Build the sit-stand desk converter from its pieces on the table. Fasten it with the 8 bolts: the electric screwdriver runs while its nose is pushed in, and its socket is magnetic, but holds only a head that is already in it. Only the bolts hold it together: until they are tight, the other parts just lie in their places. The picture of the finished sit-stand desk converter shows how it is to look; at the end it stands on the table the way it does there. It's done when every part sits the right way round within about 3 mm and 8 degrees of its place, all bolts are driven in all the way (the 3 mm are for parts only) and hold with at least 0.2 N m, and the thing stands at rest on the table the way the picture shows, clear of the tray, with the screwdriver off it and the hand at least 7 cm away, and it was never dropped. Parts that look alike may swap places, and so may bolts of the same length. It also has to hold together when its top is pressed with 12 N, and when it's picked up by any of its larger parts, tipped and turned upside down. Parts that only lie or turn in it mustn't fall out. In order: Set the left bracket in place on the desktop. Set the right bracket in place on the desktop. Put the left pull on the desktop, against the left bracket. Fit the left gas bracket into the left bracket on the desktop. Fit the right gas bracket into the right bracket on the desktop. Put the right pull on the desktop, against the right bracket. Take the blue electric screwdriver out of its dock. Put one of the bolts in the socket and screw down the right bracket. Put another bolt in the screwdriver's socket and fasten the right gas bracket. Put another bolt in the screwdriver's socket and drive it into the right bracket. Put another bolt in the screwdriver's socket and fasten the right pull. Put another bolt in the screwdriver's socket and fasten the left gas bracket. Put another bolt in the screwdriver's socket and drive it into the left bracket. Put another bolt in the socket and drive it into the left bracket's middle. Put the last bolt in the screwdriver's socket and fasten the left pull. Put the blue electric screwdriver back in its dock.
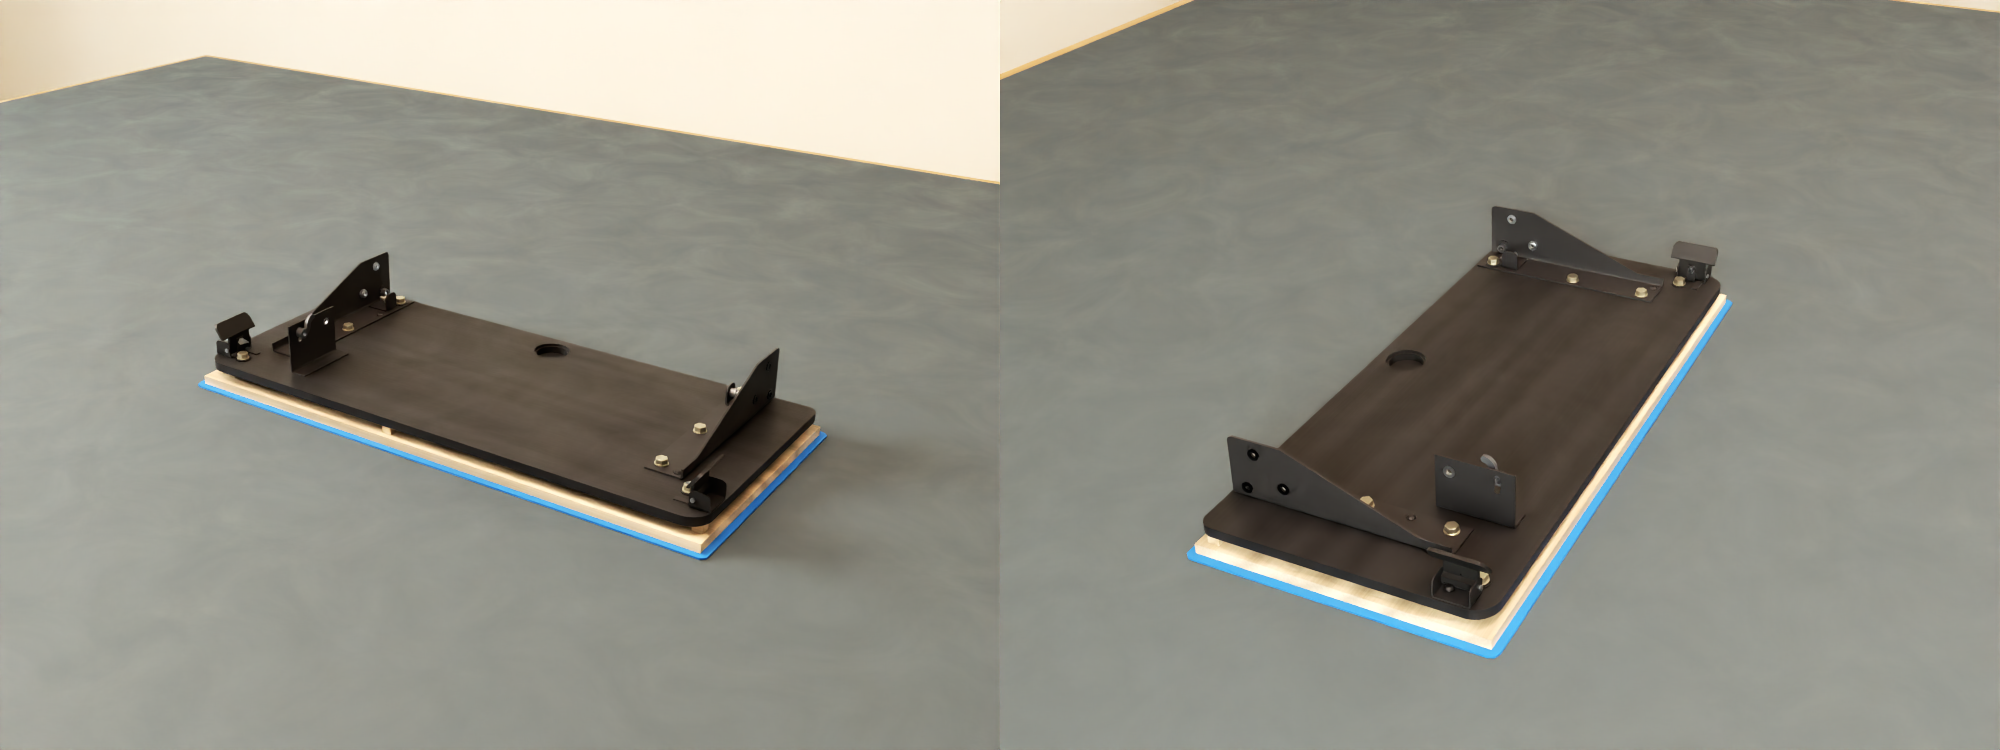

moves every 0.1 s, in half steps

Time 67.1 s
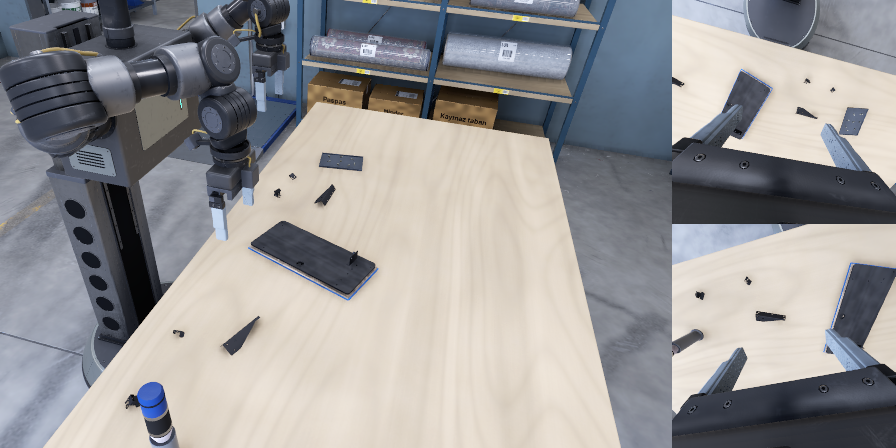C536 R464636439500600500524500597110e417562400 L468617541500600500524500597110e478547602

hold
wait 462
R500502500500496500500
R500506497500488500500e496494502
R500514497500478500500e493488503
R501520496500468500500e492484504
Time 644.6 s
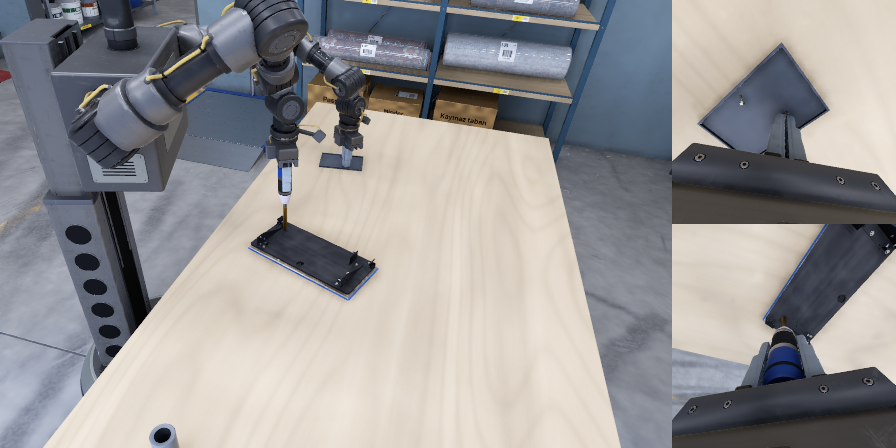C536 R480662515500600500527500404035e479549468 L522701617500600500554500416002e471601634

hold
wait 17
R500500500
R500504500
R500506500
R502504501
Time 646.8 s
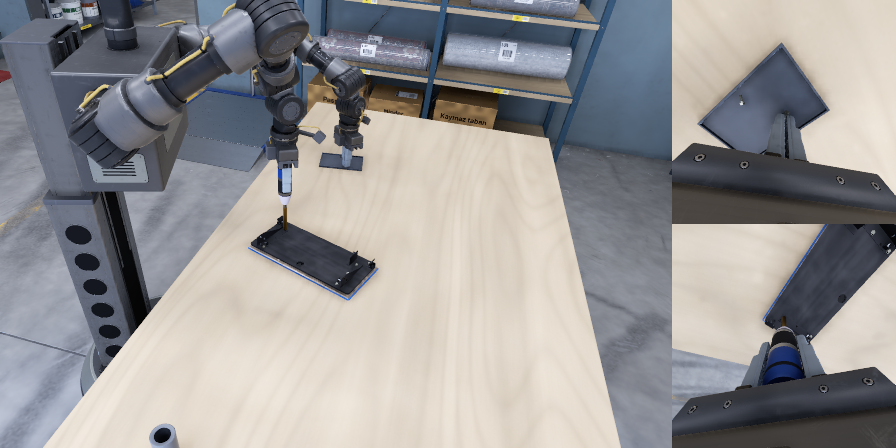C536 R480662515500600500527500404035e479550468 L522701617500600500554500416002e471601634

R500506500
R501508498
hold
hold
R500504500
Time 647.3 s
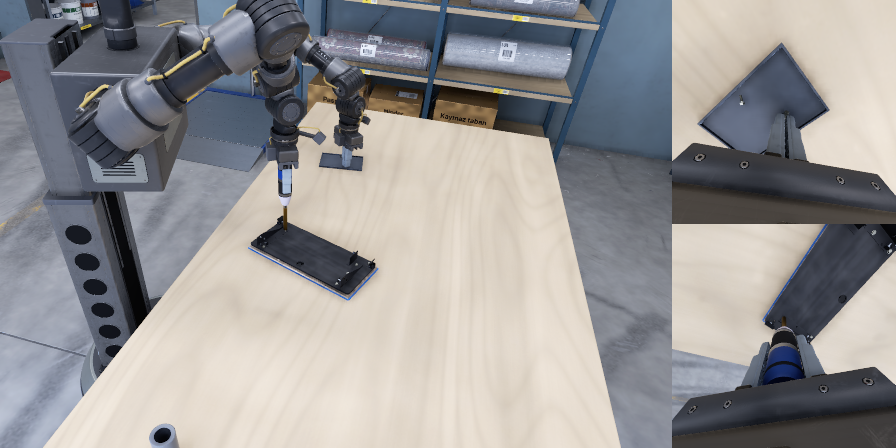C536 R480663515500600500527500404035e480550468 L522701617501600500554500416002e471601634

hold
hold
hold
hold
hold
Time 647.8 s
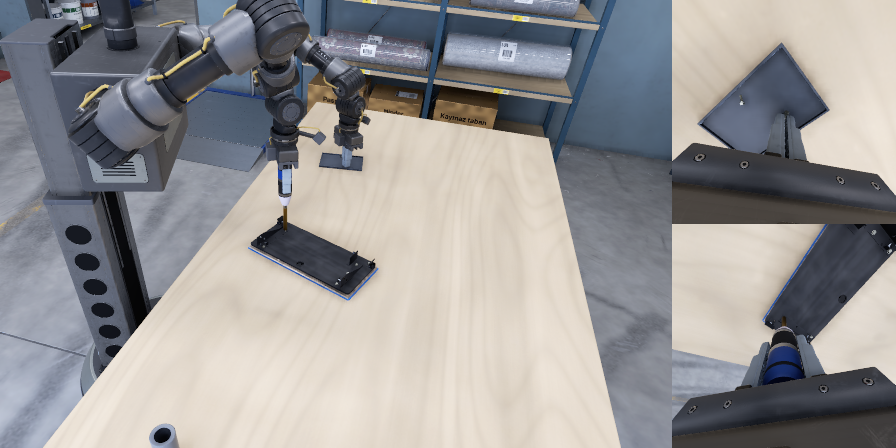C536 R480663515500600500527500404035e480550468 L522701617501600500554500416002e471601634

hold
hold
hold
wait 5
L498500499
R500506500 L498496499
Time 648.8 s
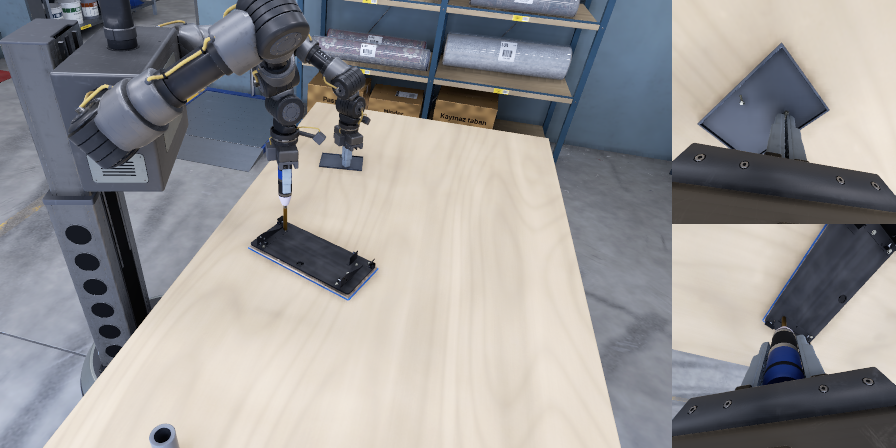C536 R480663515500600500527500404035e480550469 L522701617501600500554500416002e471601634

L500486500
R500506500 L502476501
R498506499 L500468500
L500462500
R500506500 L501456498
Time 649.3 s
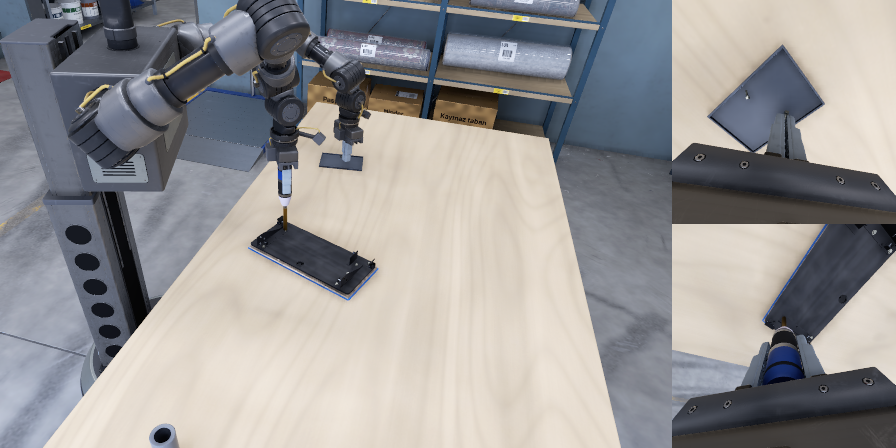C536 R480663515501600500527500404035e480551469 L522695617501600500554500416002e470597636

R500506500 L499454494497504500500
L494460484493512500500
L489466467485524497500
R500506500 L484474447476538493500
L477480429467552488500
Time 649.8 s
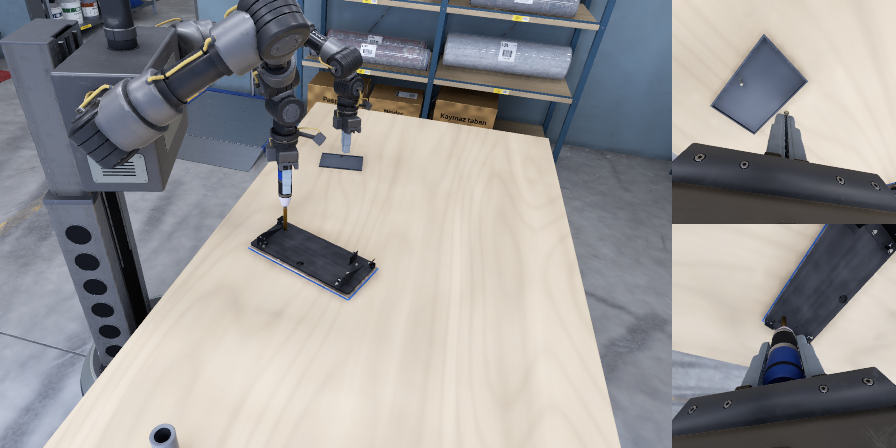C536 R480664515500600500527500404035e480551469 L520685610503599490540490409002e466591640

R500506500 L472488416458564482500
L470490405454570475500
L468492401453572469500
R501508498 L466492399452570463500
L467492398453566456500
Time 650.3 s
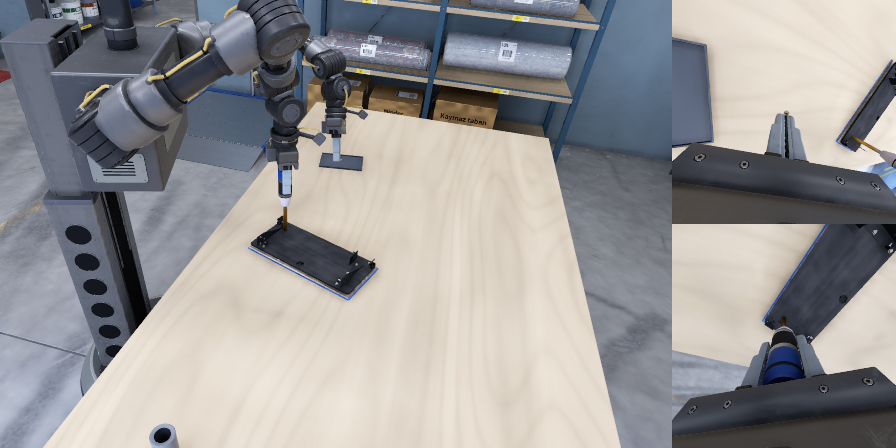C536 R480664515500600500527500404035e480551469 L512682587507587452477454414002e458596652

L466490397453564449500e473548530
Re498500506 L466488399454558445500
R498506499 L466486399454554440500
L468482401453548435500
L464490403454542430500
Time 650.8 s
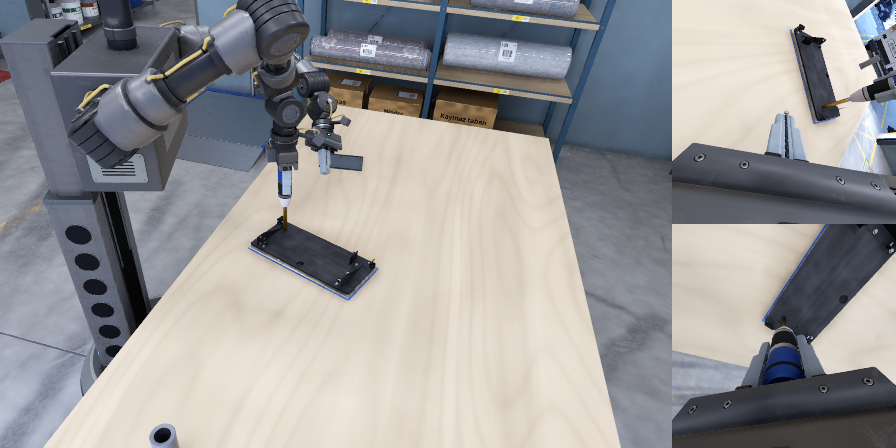C536 R480664515501600500527500404035e480551469 L504679560510557418419457461002e454609656

L469488409457534432500
R500506500 L473488414463528439500
L477492422470520449500
L485496432480512463500
L494498447488506479500
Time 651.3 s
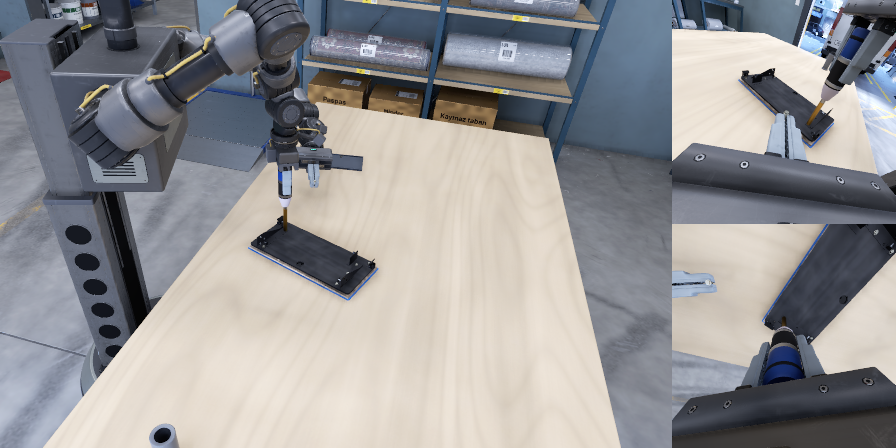C536 R480664515500600500527500404035e480551469 L497676540510526404401496488002e456626651

L499498457494502491500
L501500471497500498500
L500502483
L501502491500500500500
hold
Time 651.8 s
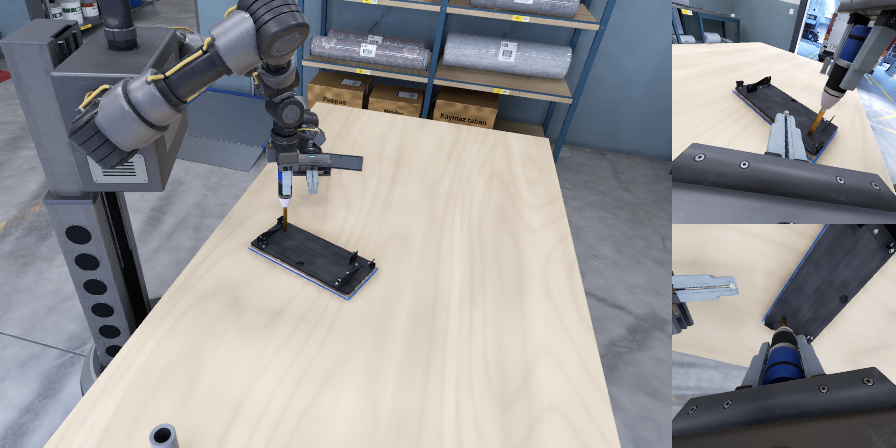C536 R480664515500600500527500404035e480551469 L497676533510522403401500490002e458629647

hold
hold
hold
hold
hold
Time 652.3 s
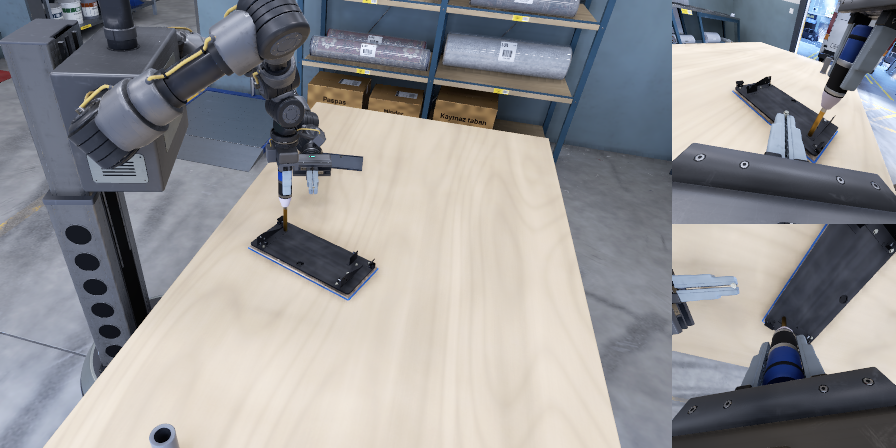C536 R480664515500600500527500404035e480551469 L497676532510522403401500490002e458629647

hold
hold
hold
hold
hold
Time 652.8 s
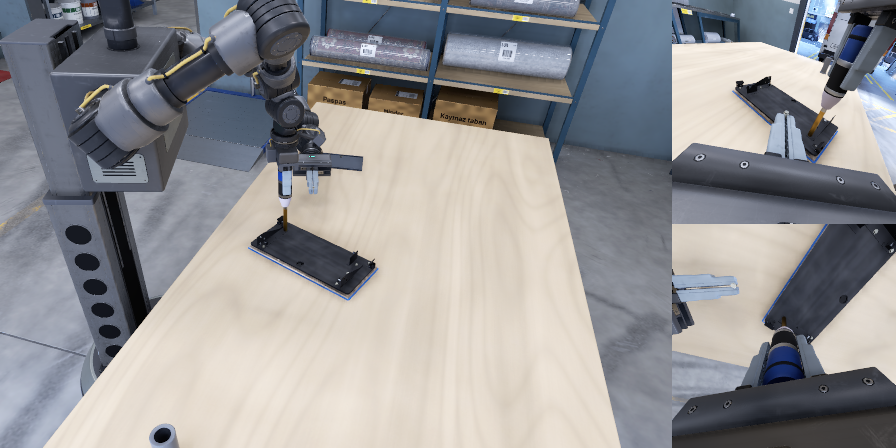C536 R480664515500600500527500404035e480551469 L497676533510522403401500490002e458629647

hold
hold
R500504500
R500502500
R500498500
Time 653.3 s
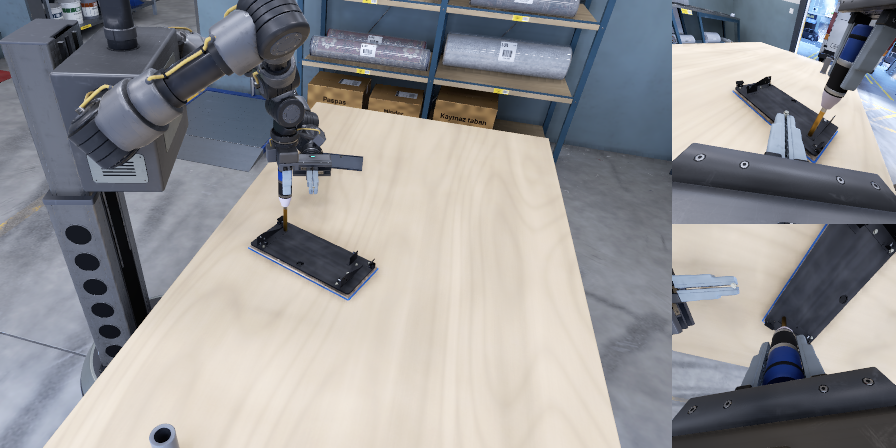C536 R480664515500600500527500404035e480551469 L497676533510522403401500490002e458629647

R498496499
R498494499
R500492500
R500490500
R500490500
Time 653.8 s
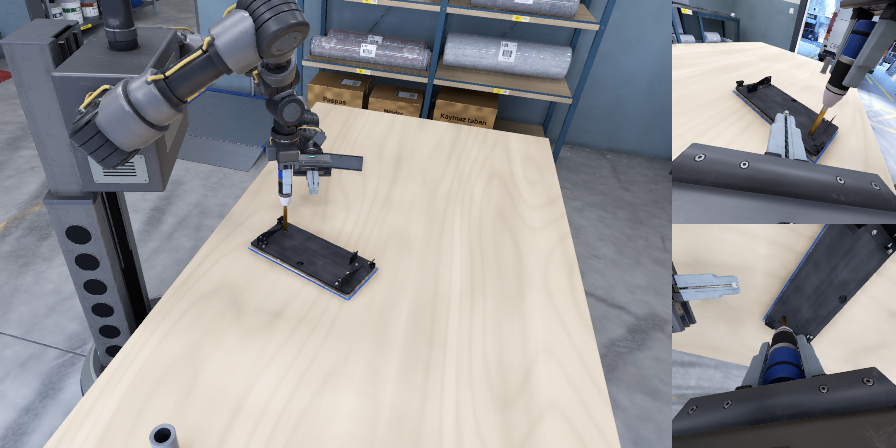C536 R480663515500600500527500404035e479550469 L498676532510523403401500490002e458629647

R498494499
hold
hold
R500498500
hold
hold
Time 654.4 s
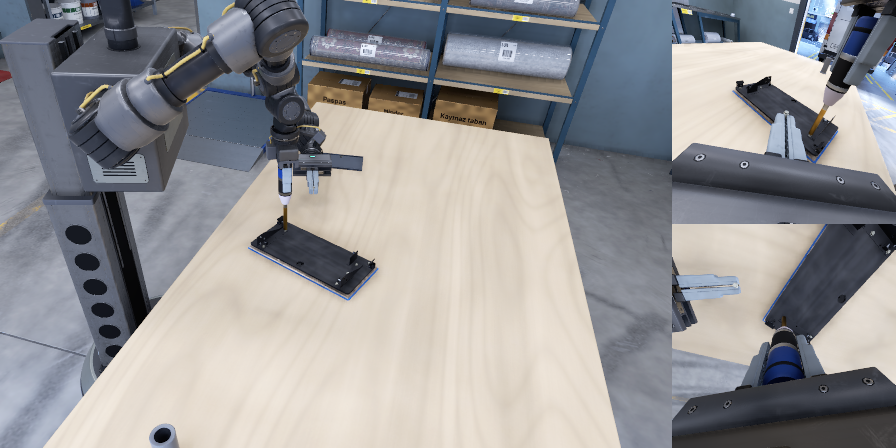C536 R480662515500600500527500404035e479549468 L498676533510523403401500490002e458629647

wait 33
R500496500
R500492500
R500486500
R498478499
R497470500
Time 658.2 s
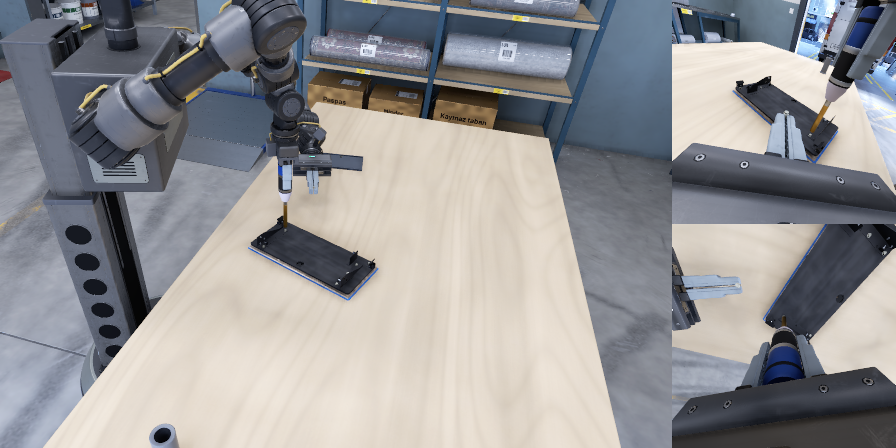C536 R480659514500600500527500404035e478548468 L498676533510522403401500490002e458629647

R500460503500506500500
R505454506500512500500
R509454511500522500500
R513456517500532500500e482478502
R518460523500544500500
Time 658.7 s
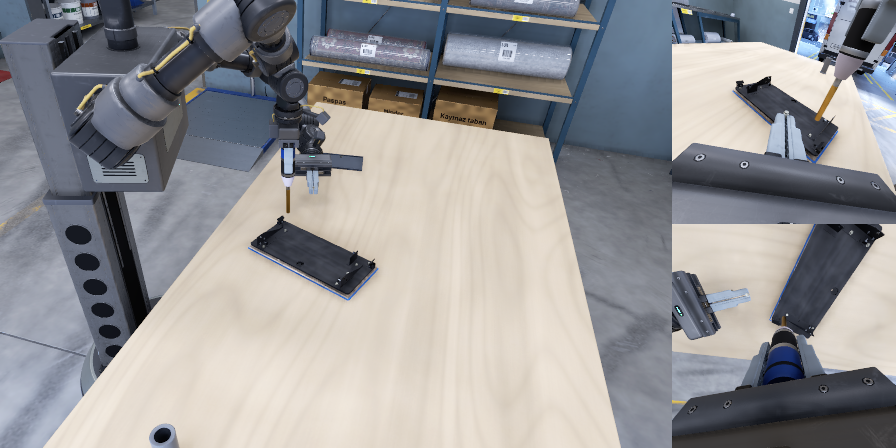C536 R482649517500600500508500400035e474542466 L498676532510523403401500490002e458629647

R523464526500552500500
R523466529500558500500
R523466529500558500500e493494517
R523466529500558500500
R526466529500560500500
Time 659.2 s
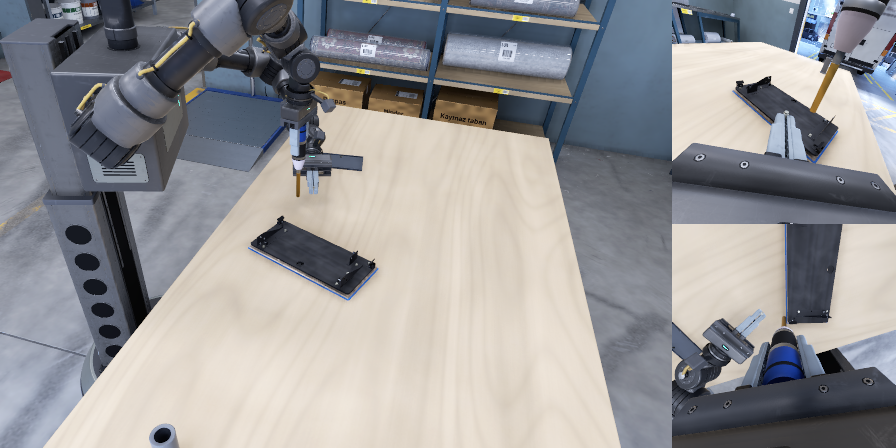C536 R488640525500600500458500409035e472541469 L498676533510522403401500490002e458629647

R526466529500560500500
R526468529500560500500
R523468529501558498500e494500523
R522472528501554498500
R520480524500546500500
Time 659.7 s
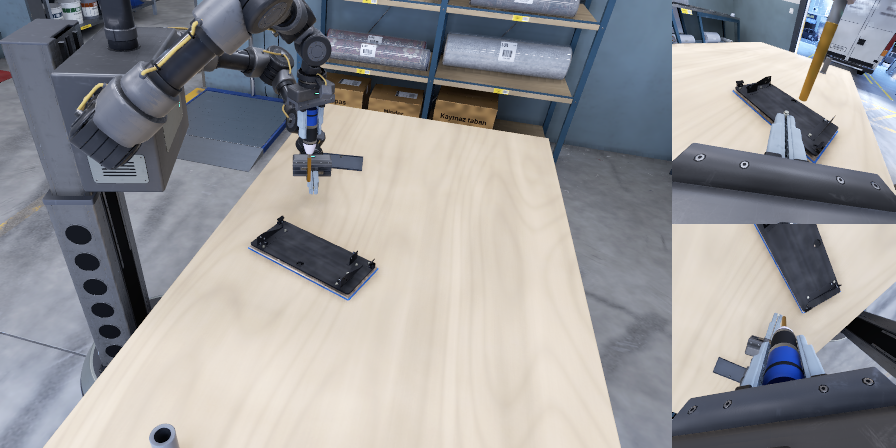C536 R495633532500600500419500442035e471541474 L497676533510522403401500490002e458629647

R516490519500538500500
R511500513500526500500
R507504507500518500500
R502506501
R500506500
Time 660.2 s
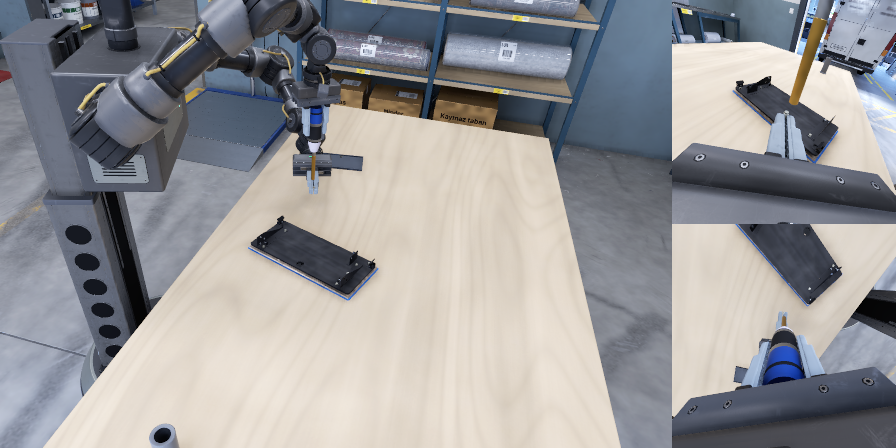C536 R497634534500600500410500457035e473544477 L498676533510522403401500490002e458629647

hold
hold
hold
R498498499
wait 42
R500500500
R501502498
R502506494
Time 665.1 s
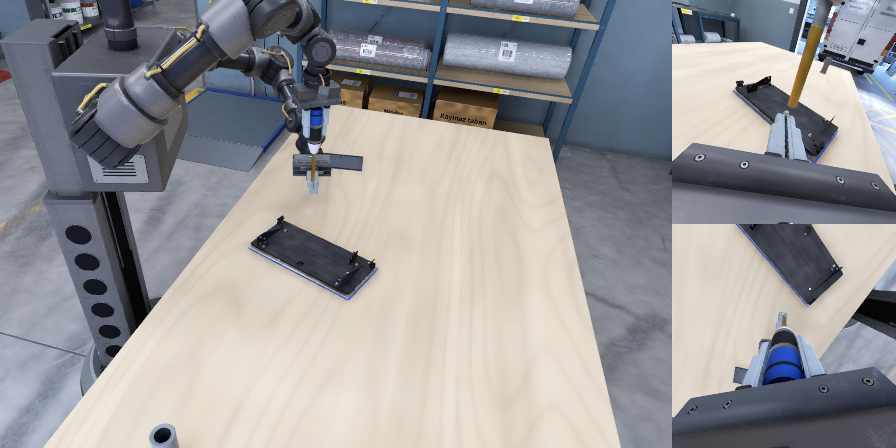C536 R497635534500600500410500457035e473544477 L498676533510522403401500490002e458629647

R504508491
R504510491
R502510494
R500508497
R498504499
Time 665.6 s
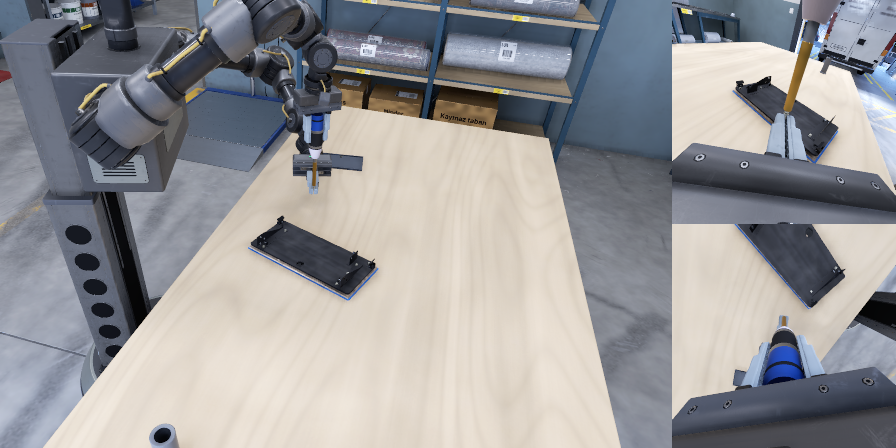C536 R498637533500600500410500457035e475546476 L498676532510523403401500490002e458629647

R500502500
R500502500
L500498500
hold
R500498500
hold
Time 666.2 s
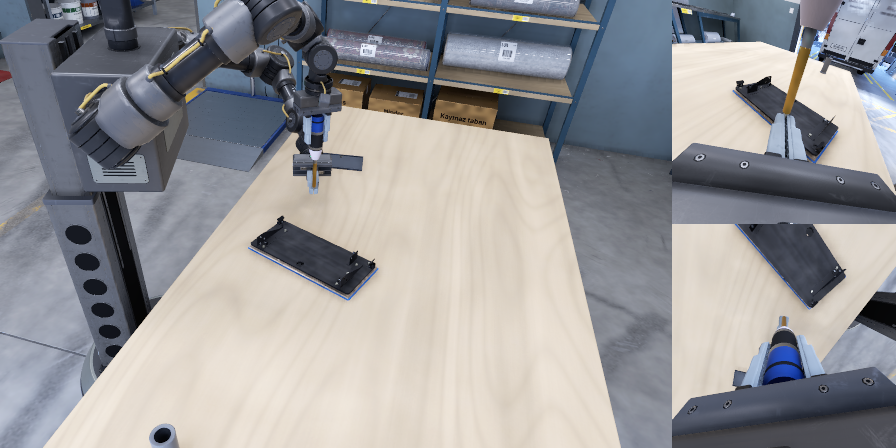C536 R498638533500600500410500457035e475546476 L498676533510523403401500490002e458629647

R497500500
hold
R497500498
hold
R500500497
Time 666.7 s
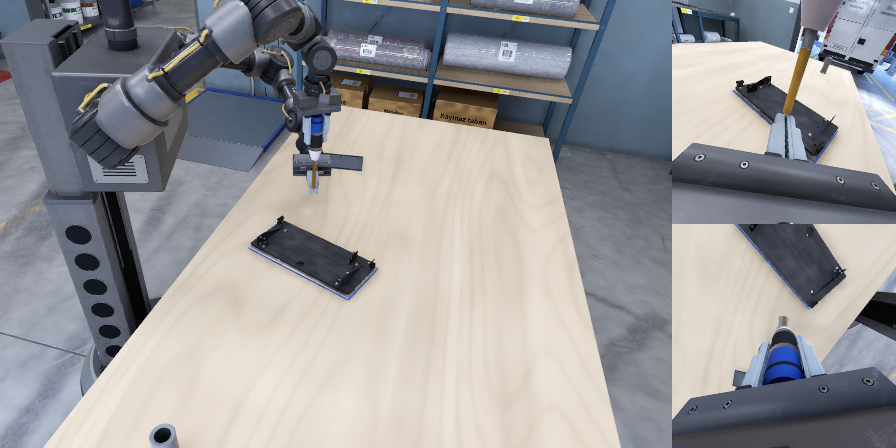C536 R498638533500600500410500457035e475546476 L498676533510523403401500490002e458629647

R500500500
R500500500500476500500e493492507
R499500502500442500500
R499500502500418500500
R499500502500412500500
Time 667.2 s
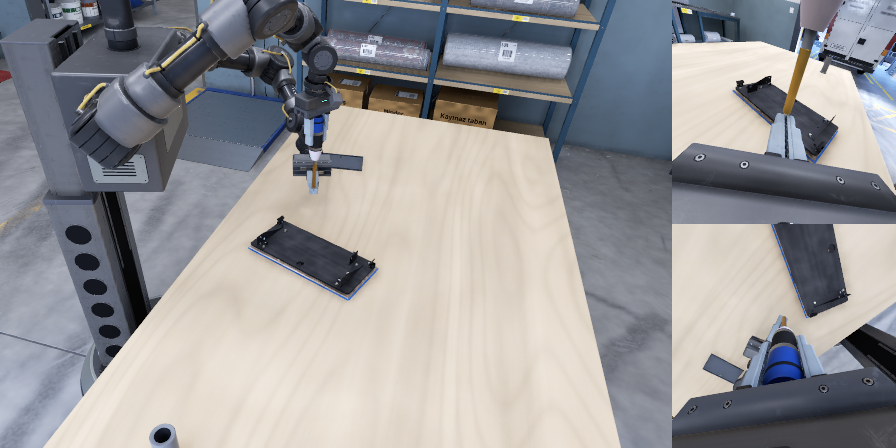C536 R498639533500600500436500423035e473545478 L498676533510522403401500490002e458629647

R500500500501412498500e483482507
R498498499501414498500
R498498499500412500500
R498498499500414500500
R500500500500426500500e485486511
